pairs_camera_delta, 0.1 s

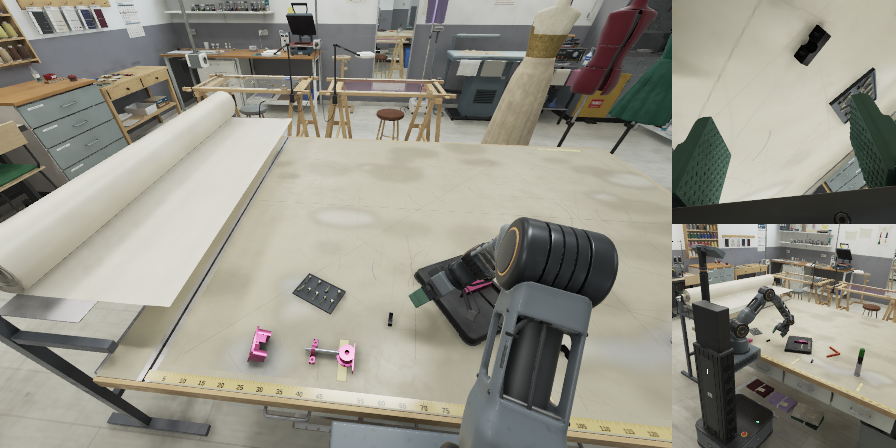R 249 204 763, -58 60 56, -68 3 -74, 84. Base. Camera 1502, 0 -77 -64

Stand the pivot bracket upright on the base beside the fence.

position x=-22 y=+3 z=-6 rotation rx=-5.0 ry=+2.8 rz=+7.6 | base forward=+0 left=+0 turn_left=+0.0
